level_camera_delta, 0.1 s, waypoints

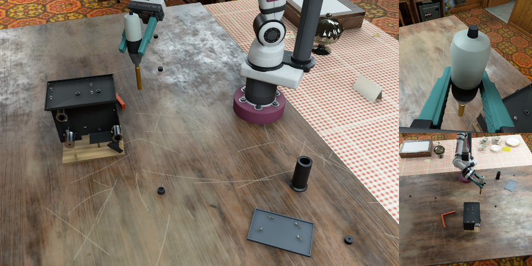R -152 447 806, -25 47 -85, -96 0 28, 37. Camera 795, 1 66 75, 100 -1 0

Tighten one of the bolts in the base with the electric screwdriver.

R426492518500527501463
